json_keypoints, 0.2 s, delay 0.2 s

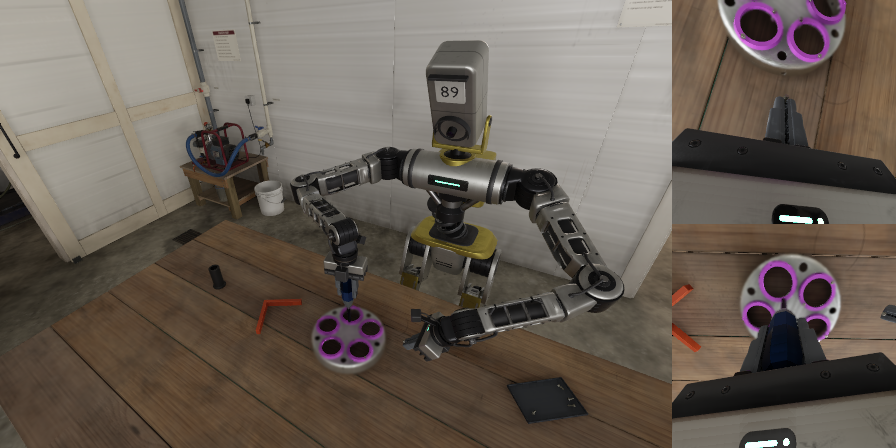R 442 -155 172, 0 0 -100, -25 97 0, 34. L 451 42 79, -2 -63 -77, -100 -5 7, 2. Base. Camera 1021 246 854, -68 -50 -54, -55 83 -7
{"right": {"points": [442.0, -154.5, 291.5, 448.7, -180.6, 171.6, 435.4, -128.7, 171.5]}, "left": {"points": [453.5, 118.4, 171.9, 439.7, 41.9, 79.9, 461.4, 42.9, 78.4]}, "base": [0.0, 0.0, 0.000]}

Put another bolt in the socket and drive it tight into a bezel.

{"right": {"points": [442.3, -155.1, 287.5, 447.8, -176.0, 167.5, 437.1, -134.1, 167.5]}, "left": {"points": [471.4, 38.6, 161.8, 457.8, -55.6, 88.0, 478.0, -55.9, 87.5]}, "base": [-0.1, 0.1, 0.000]}
